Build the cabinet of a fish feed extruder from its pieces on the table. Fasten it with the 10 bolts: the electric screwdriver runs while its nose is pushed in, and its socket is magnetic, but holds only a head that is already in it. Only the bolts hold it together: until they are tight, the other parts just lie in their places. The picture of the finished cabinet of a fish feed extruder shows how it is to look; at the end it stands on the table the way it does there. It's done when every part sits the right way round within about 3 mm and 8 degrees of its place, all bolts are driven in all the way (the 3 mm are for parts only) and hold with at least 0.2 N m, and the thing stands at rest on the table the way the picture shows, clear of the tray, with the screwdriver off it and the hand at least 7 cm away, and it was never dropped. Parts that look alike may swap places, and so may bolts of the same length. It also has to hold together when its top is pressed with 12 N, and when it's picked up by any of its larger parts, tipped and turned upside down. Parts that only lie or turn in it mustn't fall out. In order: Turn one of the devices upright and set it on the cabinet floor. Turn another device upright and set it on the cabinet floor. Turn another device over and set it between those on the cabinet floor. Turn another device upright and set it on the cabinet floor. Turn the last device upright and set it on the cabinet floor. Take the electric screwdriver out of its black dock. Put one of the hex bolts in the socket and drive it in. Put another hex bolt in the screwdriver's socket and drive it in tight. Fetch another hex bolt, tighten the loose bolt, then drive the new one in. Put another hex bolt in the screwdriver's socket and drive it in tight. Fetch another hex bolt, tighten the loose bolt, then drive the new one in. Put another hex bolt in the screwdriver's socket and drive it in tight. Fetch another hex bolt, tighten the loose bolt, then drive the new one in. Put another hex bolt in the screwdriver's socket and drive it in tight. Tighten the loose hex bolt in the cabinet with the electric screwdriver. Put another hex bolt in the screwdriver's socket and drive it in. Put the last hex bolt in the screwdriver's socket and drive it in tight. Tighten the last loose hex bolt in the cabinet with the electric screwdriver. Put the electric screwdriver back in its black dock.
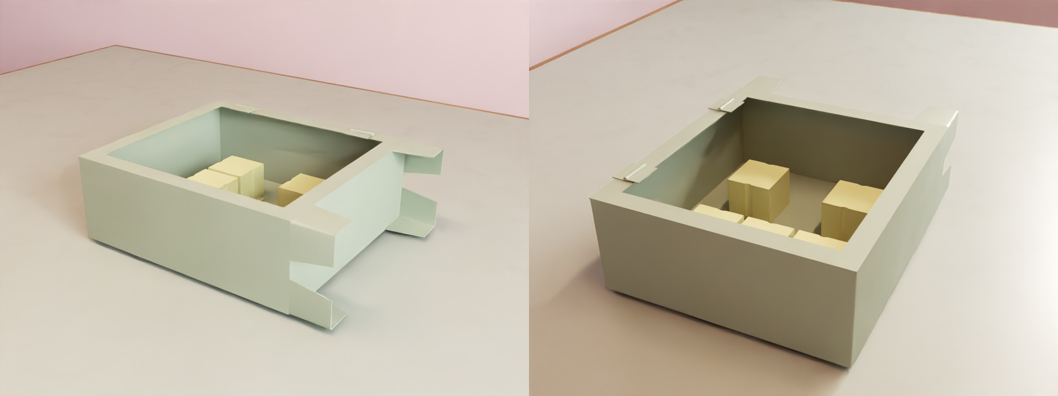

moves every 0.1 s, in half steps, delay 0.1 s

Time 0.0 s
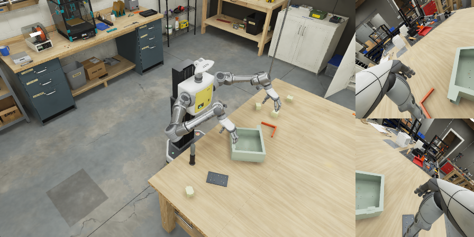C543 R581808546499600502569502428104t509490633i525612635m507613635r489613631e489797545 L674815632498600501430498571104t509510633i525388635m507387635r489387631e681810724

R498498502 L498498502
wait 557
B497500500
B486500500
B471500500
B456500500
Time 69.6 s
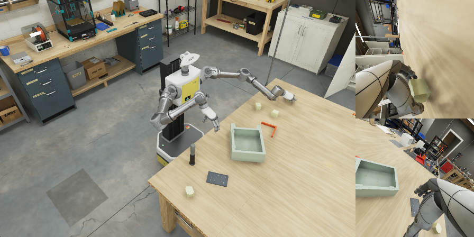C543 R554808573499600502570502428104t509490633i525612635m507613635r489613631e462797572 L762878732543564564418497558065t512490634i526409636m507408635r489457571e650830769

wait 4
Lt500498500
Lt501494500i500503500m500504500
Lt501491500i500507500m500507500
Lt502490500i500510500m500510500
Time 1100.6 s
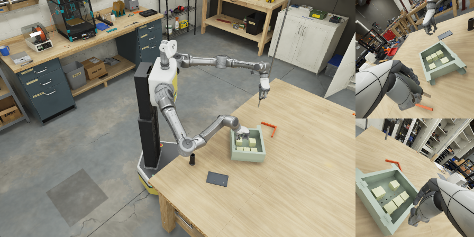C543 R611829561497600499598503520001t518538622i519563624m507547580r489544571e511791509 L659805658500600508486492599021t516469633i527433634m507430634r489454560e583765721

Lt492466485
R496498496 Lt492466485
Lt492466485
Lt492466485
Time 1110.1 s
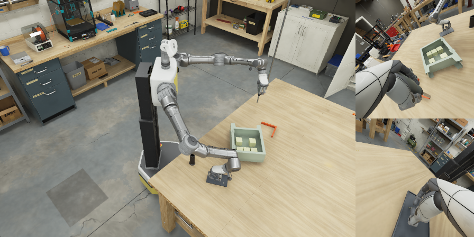C543 R561880510501600499409502541001t518538622i519563624m507547580r489544571e512786509 L660805668500600509482491598021t516469633i526432634m507430634r489454560e581765727

R498510498 Lt492466485
R498506500 Lt492466485
R498506502 Lt492466485
Lt492466485
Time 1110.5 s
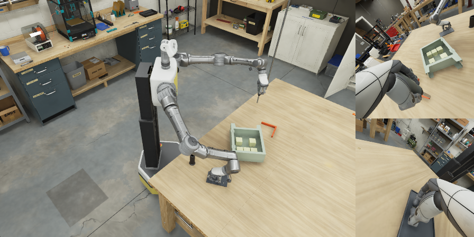C543 R561883509501600499409502541001t518538622i519563623m507547580r489544571e512788509 L659805668500600509482491598021t516469633i526432634m507430634r489454560e581765727

Lt492466485
Ri499501501 Lt492466485
Lt492466485
Lt492466485
Ri499502502 Lt492466485
Lt492466485
Rt500503500i500498501 Lt492466485
R498502502t500502500i500499500m500500499 Lt492466485
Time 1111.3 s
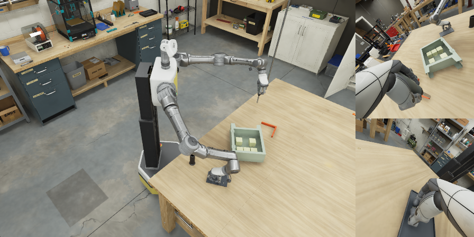C543 R561883509501600498409502541000t518538622i519563623m507547580r489544571e512789509 L659805668500600509482491598021t516469633i526432634m507430634r489454560e581765727

R498504502t500504499i500496499m500500496r500500497 Lt492466485
Rt500504499i501495499 Lt492466485
Rt500504499m500500497r500500497 Lt492466485
Ri500498500m500500497r500500497 Lt492466485
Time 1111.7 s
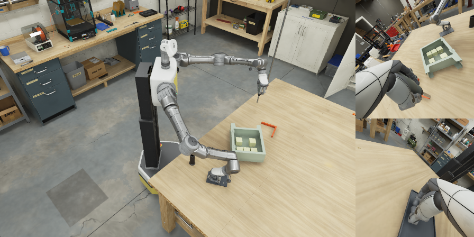C543 R561884509501600498409502541000t518543621i520558622m507547576r489544568e512789510 L659805668500600509482491598021t516469633i526432634m507430634r489454560e581765727

Rt500503500i500498500m500500497r500500497 Lt492466485
Rm500500497r500501497 Lt492466485
Rt500502500m500500497r500501497 Lt492466485
Rt500503499i500498499m500500497r500501497 Lt492466485
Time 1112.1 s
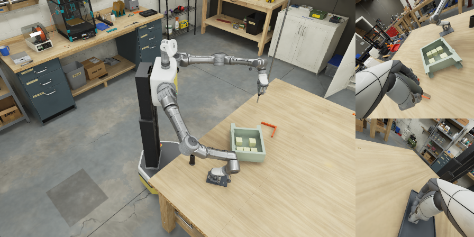C543 R561884508502600498409502541000t519544621i520557622m507547573r489544564e512789510 L659805668500600509482491598021t516469633i526432634m507430634r489454560e581765727

Rt500503499m500500497 Lt492466485
Rt500503499m500501498r500501498 Lt492466485
Ri500498500 Lt492466485
Rr500501499 Lt492466485
Lt492466485
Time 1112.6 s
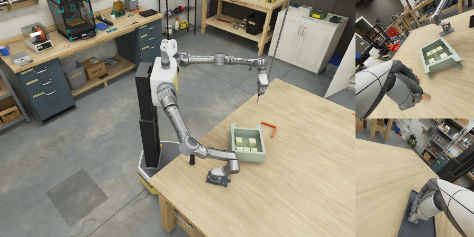C543 R561884508502600498409502541000t519544621i520557622m507548569r489546561e512789510 L659805668500600509482491598021t516469633i526432634m507430634r489454560e581765727

Rt500503499 Lt492466485
Rt500503499 Lt492466485
Rt500503499 Lt492466485
Rt500503499 Lt492466485
Rt500503499 Lt492466485
Rt500503499 Lt492466485
Rt500503499 Lt492466485
Rt500503499 Lt492466485
Rt500503499 Lt492466485
R498500502t500503499 Lt492466485
R498496502t500503499 Lt492466485
R498494502t500503499e508494502 Lt492466485
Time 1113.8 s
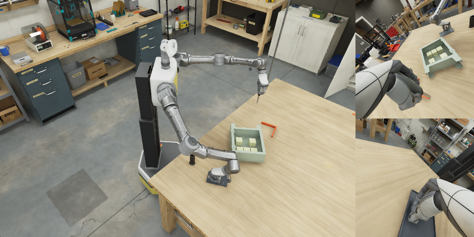C543 R561884508502600498409502541000t519544621i520557622m507548569r489546561e512789510 L659805668500600509482491598021t516469633i526432634m507430634r489454560e581765727

R498490502t500503499i501497499 Lt492466485i498513495
R496488502t500503499 Lt492466485
Rt500503499 Lt492466485
Lt492466485
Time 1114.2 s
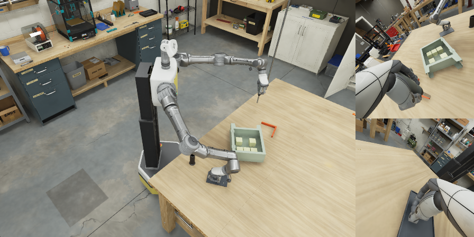C543 R561882508502600498409502541000t519544621i520557622m507548569r489546561e512787509 L660805667500600509482491598021t516469633i527433634m507430634r489454560e581765727

Rt500504499 Lt492466485
Rt500504499i500497499 Lt492466485
Rt500504499 Lt492466485
Ri500496498 Lt492466485
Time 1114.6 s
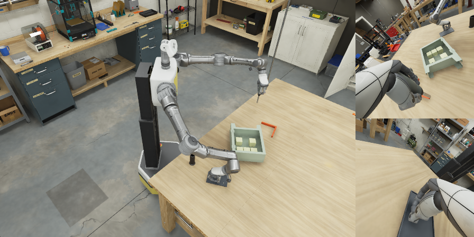C543 R561882508501600498409502541000t519545622i520557623m507548569r489546561e512787509 L660805668500600509482491598021t516469633i527433634m507430634r489454560e581765727

Lt492466485
Ri501495498 Lt492466485
Lt492466485
Rt500504498 Lt492466485
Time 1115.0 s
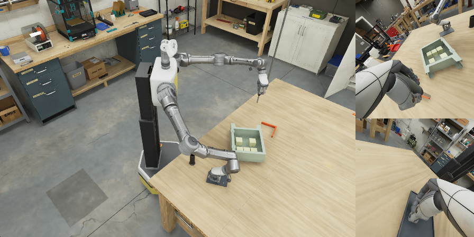C543 R560882508502600498409502541000t519545622i520557623m507548569r489546561e512787509 L659805668500600509482491598021t516469633i527433634m507430634r489454560e581765727

Lt492466485
Lt492466485
Lt492466485
Rt500505498 Lt492466485
Rt500505498 Lt492466485
Rt500505498 Lt492466485
Rt500505498 Lt492466485
Lt492466485
Lt492466485
Lt492466485
Lt492466485
Lt492466485
Lt492466485
Lt492466485
Lt492466485
Lt492466485
Lt492466485
Lt492466485
Lt492466485
Lt492466485
Lt492466485
Lt492466485
Lt492466485
Lt492466485
Lt492466485
Lt492466485
Lt492466485
Lt492466485
Lt492466485
R498496504 L494496502t492466485
R498490504 L490494498t492466485
R500482502498500500500 L484494491t492466485
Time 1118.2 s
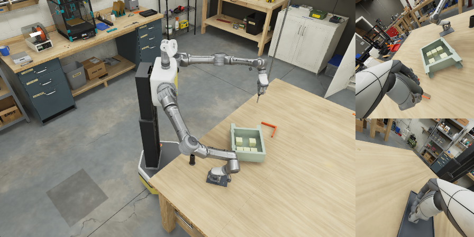C543 R561882509501600498409502541000t519544622i520556623m507548569r489546561e512787509 L659805667500600509482491598021t516469633i527433634m507430634r489454560e581765728

R500468502496500500500 L475492481500498500500t492466485
R500458500492502500500 L465492473t492466485
R500448494484504497500 L455492464500498500500t492466485
R504448492474506495500 L452492458500498500500t492466485
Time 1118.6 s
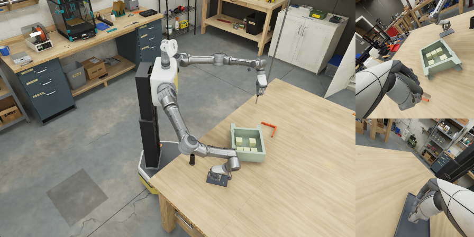C543 R561877508502600495409503542000t519544622i520556623m507548569r489546561e511783507 L655804663499600509481491598021t516469633i527433634m507430634r489454560e581767730

R510452490462508490500 L450490456498496500500t492466485
R516460493455512486500 L450490456t492466485
R522468497451514480500 L450492456t492466485
R528472501449516474500 L450490454500498500500t492466485
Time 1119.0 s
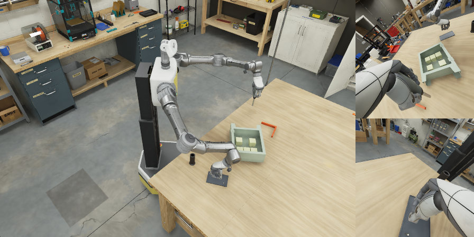C543 R564868505507595471412520544000t519544622i520556623m507548569r489546561e508777505 L646803654500600509479491597021t516469633i527433634m507430634r489454560e580770732

R532474511451516466500 L452490454500496500500t492466485
R537472524456516460500 L452492454t492466485
R543472536464516454500 L452492456500498502500t492466485
R544472546470516451500 L452490456500498502500t492466485e503498484
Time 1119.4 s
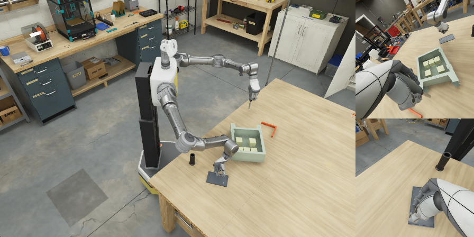C543 R572862505521576439426553541000t519544622i520556623m507548569r489546561e507775504 L636802644500600509477491597021t516469633i527433634m507430634r489454560e580771731

R544472556476516447500 L452490456498496500500t492466485
R541470566482514443500 L450490456498496500500t492466485
R541470576490514442500 L450490456t492466485
R539472586496514440500 L450490454500498500500t492466485
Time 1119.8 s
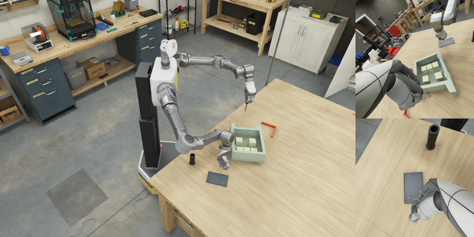C543 R582856515537553424456582536000t519545622i520556623m507548569r489546561e507779505 L626801634499600509475491596021t516469633i527433634m507430634r489454560e580772729

R536474594502512440500 L450490454500498500500t492466485
R530476599508510440500 L450490456500496500500t492466485
R524478601514508443500 L450490456t492466485
R520480605520508443500 L450490458500498500500t492466485i497512496
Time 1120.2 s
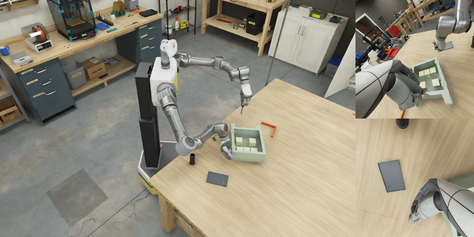C543 R591849533548536420497592539000t519545622i520556623m507548569r489546561e507788507 L616800625499600509473491596021t516469633i527433634m507430634r489454560e581772724

R516482607524506445500 L448490458500498500500t492466485
R510486608526506447500 L448490460500496500500t492466485
R504492608530504449500 L448492458t492466486
R498500608532502449500 L450492458500498500500t492466486
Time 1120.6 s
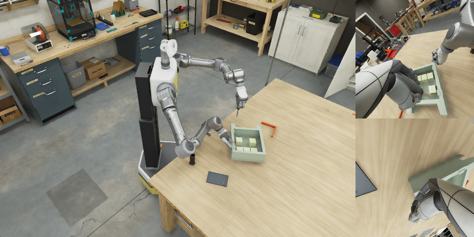C543 R595845555556529422534578553000t519545622i520556623m507548569r489546561e507802513 L606798615498600509470491595021t516469633i526432634m507430634r489454560e582772718

R493506610536500451500 L450492456500498500500t492466486
R489512610538498454500e466586555 L450490456500496500500t492466486
R484516607538496458500t501504499 L450490456t492466485
R478524603538494460500 L452492456498498500500t492466485
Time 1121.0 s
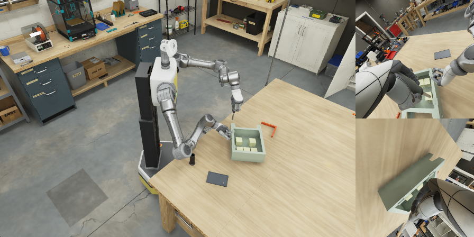C543 R595845577564528429556546569000t519545622i520556623m507548569r489546561e501820524 L596798606498600510469490594021t516469633i526432634m507430634r489454560e582772710

R476534597538494462500 L454496460498498500500t492466486
R476540587535492465500e444558552 L457502464t492466486
R479532571527492473500 L467514473500498500500t492466486
R482518553521492481500 L479528483t492466485
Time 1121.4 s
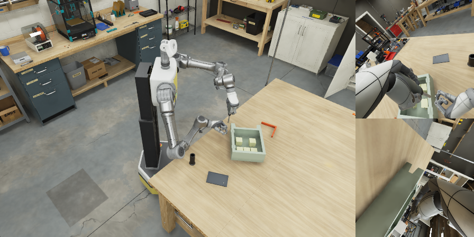C543 R591849595572528437562513577000t519545622i520556623m507548569r489546561e490835536 L588797598498600509467491594021t516469633i526432634m507430634r489454560e581772702

R489500534512496489500 L486544493t492466485
R493486518508498492500 L492554500t492466486
R496480508 L496554502t492466486
R496480504 L498546502t492466486
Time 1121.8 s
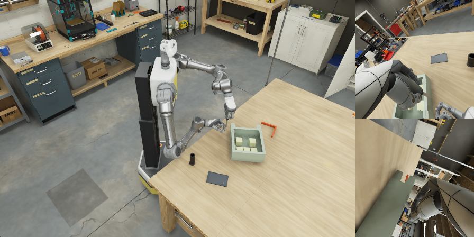C543 R588851604578527444560494580000t519545622i520556623m507548569r489546561e486839540 L584806594498600509466491594021t516469633i526432634m507430634r489454560e580777700

R498488502498498500500 L498532500t492466485
R498494502 L496520502t492466485
Lt492466486
Lt492466486
